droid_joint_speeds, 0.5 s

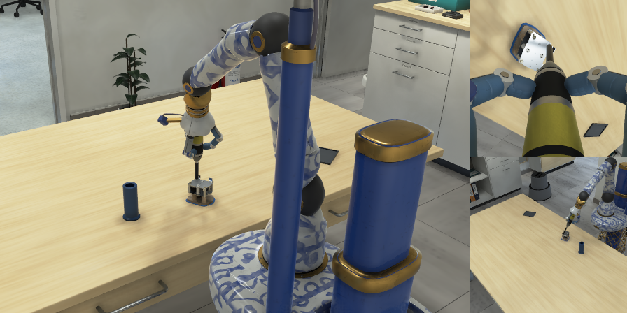R joints -32 8 -31 121 -18 34 79, 497 -35 183, 33 -23 -91, 40 -84 36, 29, tips 0 -22 132, 22 12 132, -18 10 132. Torso joints 455. Base. Camera -744 821 884, 70 -56 -43, -61 -79 3

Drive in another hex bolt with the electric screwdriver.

[0.53, 0.41, 0.14, -0.73, 0.79, 0.76, -0.88, 0.90, 0.000, 0.000, 0.000, 0.000, 0.000, 0.000, 0.000, 0.000, 0.000, 0.000, 0.000, 0.000, 0.000]
